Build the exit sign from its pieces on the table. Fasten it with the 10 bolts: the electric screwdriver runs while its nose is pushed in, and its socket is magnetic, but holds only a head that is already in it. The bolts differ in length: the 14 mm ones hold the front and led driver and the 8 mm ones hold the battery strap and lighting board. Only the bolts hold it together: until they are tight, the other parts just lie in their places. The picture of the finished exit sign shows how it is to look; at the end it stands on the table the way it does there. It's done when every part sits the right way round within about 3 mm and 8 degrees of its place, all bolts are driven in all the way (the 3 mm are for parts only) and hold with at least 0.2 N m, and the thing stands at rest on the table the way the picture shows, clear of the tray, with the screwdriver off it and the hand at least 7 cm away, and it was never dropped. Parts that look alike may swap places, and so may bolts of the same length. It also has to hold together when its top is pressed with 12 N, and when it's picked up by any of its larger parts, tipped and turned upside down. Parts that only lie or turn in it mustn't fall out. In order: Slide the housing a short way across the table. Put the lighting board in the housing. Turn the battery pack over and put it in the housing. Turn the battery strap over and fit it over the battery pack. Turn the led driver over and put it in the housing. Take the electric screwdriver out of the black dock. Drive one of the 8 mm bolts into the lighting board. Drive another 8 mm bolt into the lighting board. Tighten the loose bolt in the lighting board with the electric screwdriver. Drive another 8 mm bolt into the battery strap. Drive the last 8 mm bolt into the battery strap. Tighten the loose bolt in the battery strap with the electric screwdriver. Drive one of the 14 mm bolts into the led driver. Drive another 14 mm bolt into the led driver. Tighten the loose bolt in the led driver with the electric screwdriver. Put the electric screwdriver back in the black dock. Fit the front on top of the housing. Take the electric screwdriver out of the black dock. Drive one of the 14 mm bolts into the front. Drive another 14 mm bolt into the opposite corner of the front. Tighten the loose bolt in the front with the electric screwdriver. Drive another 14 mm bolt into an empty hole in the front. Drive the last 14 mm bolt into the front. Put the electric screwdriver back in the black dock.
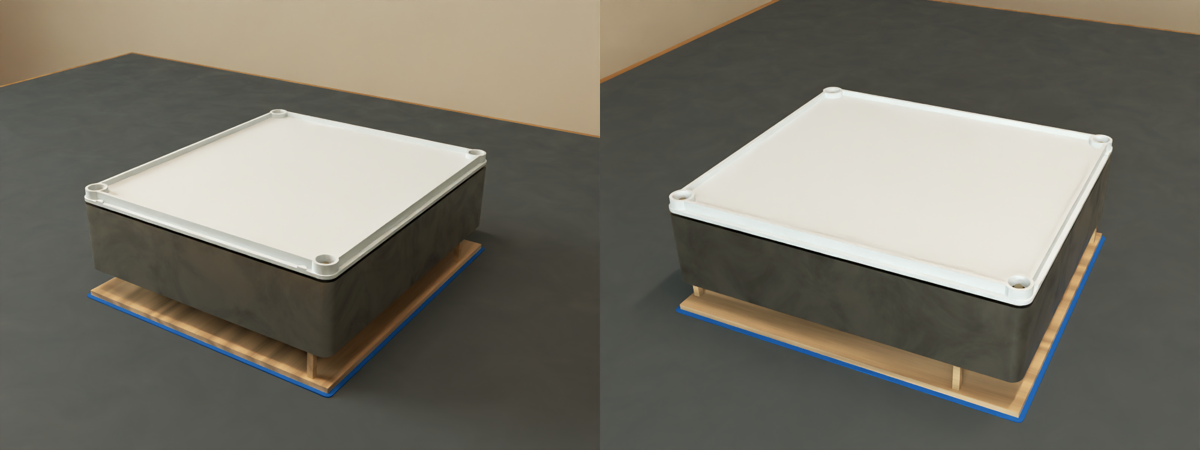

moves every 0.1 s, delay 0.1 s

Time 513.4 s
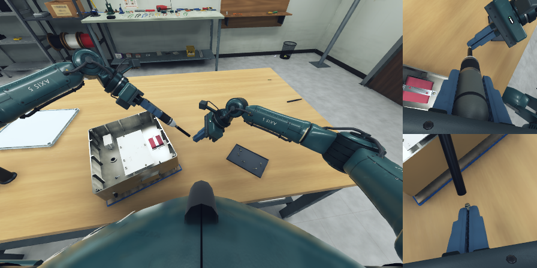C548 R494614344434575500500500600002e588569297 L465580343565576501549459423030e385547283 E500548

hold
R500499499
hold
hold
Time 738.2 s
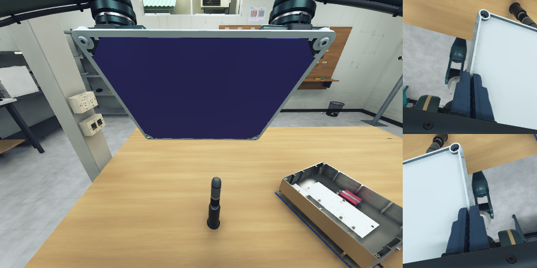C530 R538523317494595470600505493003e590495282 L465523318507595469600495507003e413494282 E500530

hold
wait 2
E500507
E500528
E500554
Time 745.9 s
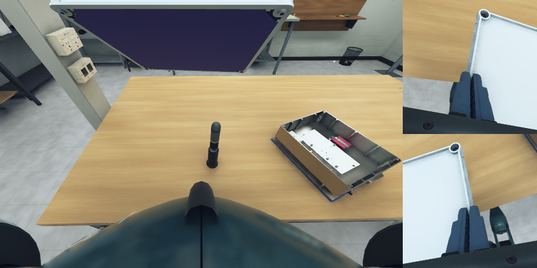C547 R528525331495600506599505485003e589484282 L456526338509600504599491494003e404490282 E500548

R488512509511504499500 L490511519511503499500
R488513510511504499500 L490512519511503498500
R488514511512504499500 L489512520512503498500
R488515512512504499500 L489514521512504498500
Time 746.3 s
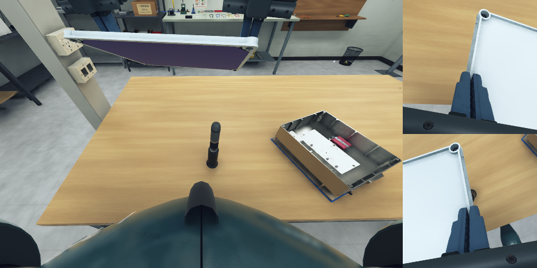C548 R523530335498598522598506480003e587482282 L452531347511598519599491488003e399493280 E500548

R487516511511504498500 L489516522511504497500
R487518512511504498500 L489518523511503497500
R486519512511504497500 L489520522511503496500
R487519512511504497500 L489521522511504496500
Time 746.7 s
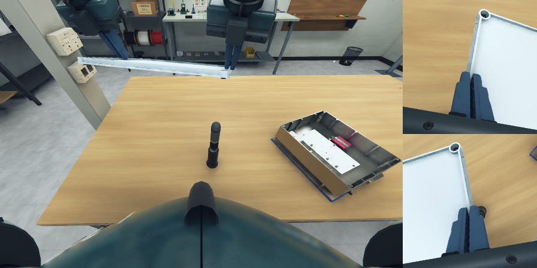C548 R518538340503593538597507476003e582481283 L447538356516593534598490481003e393499279 E500548

R487520511511504497500 L488521522511504497500
R487521512512504498500 L488520522511504497500
R487521512512505498500 L489519522511503497500
R487520511511505498500 L488518522511503497500
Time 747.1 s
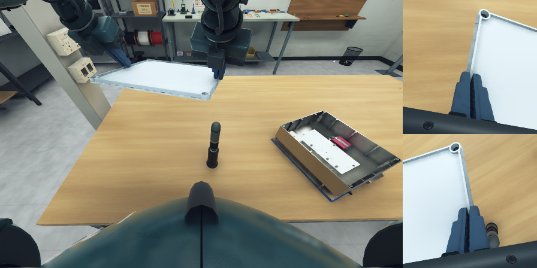C548 R512547345509585552596507472003e573480285 L442547366522585548596490474003e387507278 E500548

R488519510510504498500 L488516521510504497500
R489518509509504498500 L490513518509503498500
R491516507508503498500 L492510514508502498500
R493511505506502499500 L494507509505501499500
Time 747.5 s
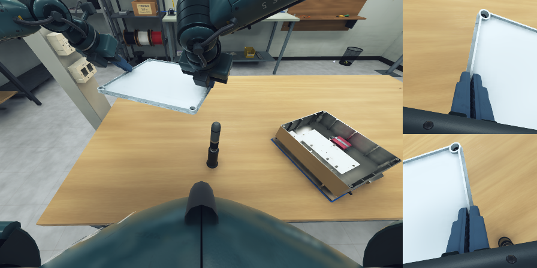C548 R507555349515577563594508467003e562481288 L439554374528577558594491467003e384514278 E500548

R496506503503502499500 L496505506503501499500
R498502501502501500500 L498502503502500499500
R500500500
hold
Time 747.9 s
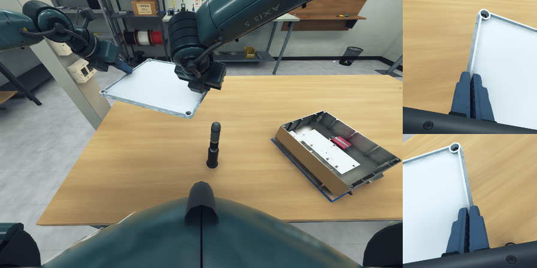C548 R505557351517573566594509466002e557482289 L437556376530574561593491465003e383516278 E500548

hold
hold
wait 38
B500498495
B501494483
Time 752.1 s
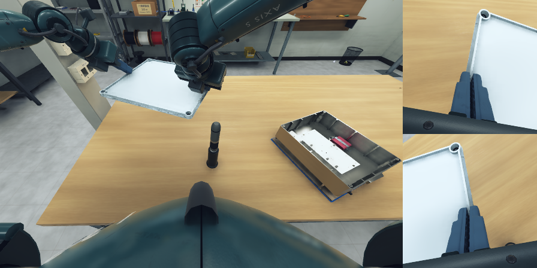C548 R505557351517573566594509466002e557482289 L437556376530574561593491465003e383517278 E500548

B502487467
B503481452
B503476440
B503473432
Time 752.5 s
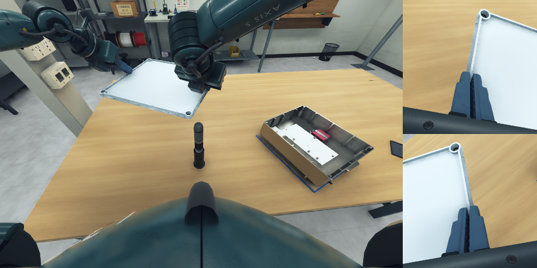C548 R505557351517573566594509466002e554482290 L437556376530574561593491465003e380517275 E500548

B502472429
B502473430
L500498499 B502475436
B503479446
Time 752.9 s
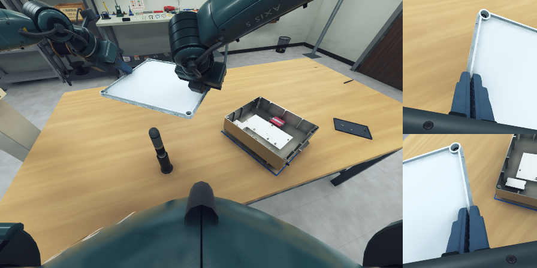C548 R505557351517573566594509466002e554482290 L437556376529574561593491465003e380517275 E500548

B502485460
B501491477
B501496489
B503496487
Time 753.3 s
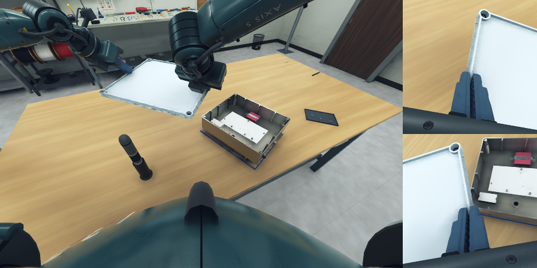C548 R505557351517573566594509466002e556482289 L437556376529574561593492465003e382516277 E500548

B506492473
B509485455
B512480442
B514476433
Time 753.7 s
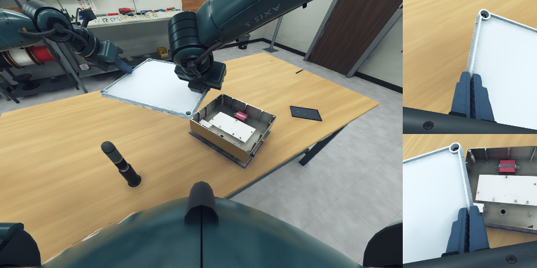C547 R505557351517573566594509466002e555482290 L437556376530574561593491465003e381517274 E500548

B514475429
B513476430
B512478436
B511482446
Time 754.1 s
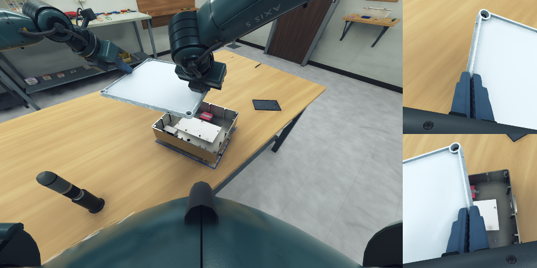C548 R505557351517573566594509466002e554482289 L437556376529574561593491465003e380516274 E500548

B508486460
B505492476
hold
hold
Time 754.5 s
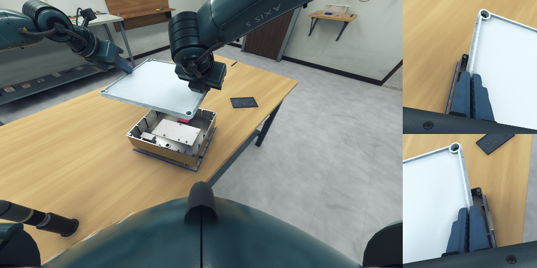C548 R505557351517573566594509466002e556482289 L437556376529574561593492465003e382516277 E500548

hold
hold
hold
hold
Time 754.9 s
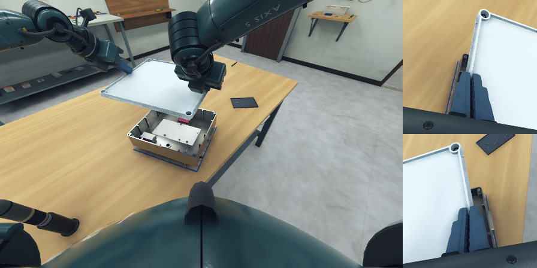C548 R505557351517573566594509466002e557482289 L437556376530574561593491465003e383516278 E500548

hold
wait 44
R500501499 L500501500
R500504499 L500504500
R501510499 L500510499
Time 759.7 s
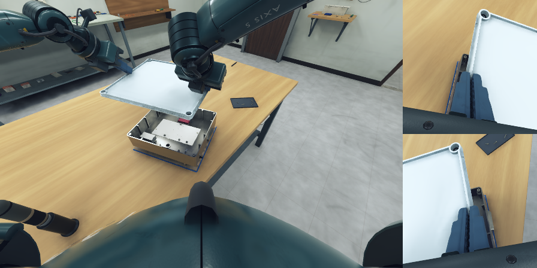C548 R505558351517573566594509466002e557482289 L437557376530574561593491465003e383517278 E500548

R501516500 L501516499
R502523499 L501522500
R502529499 L501528500
R502533499500501500500 L501533500500500500500
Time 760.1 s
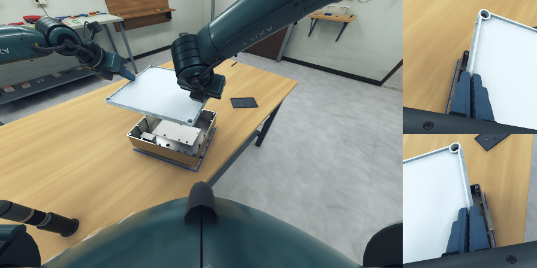C548 R506566351517573566594509466002e556484291 L438564376530574561593491465003e383519278 E500548

R501535500 L501535501
R501535501e496524517 L502535501
R501533501 L503534502500500499500e503509507
R501529500e499523515 L503530502
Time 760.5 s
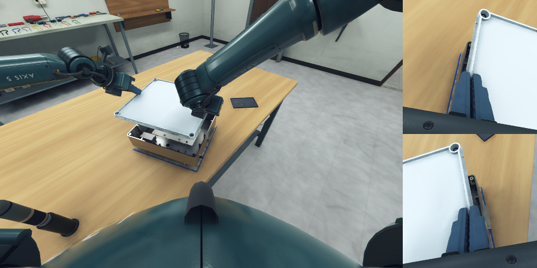C548 R506580351518573566594508466002e552492297 L438579376529574561593492465003e383524280 E500548

R499524499e503524514 L502524501
R499519499 L501519499
R499513499 L502511499
R499507498 L502507499
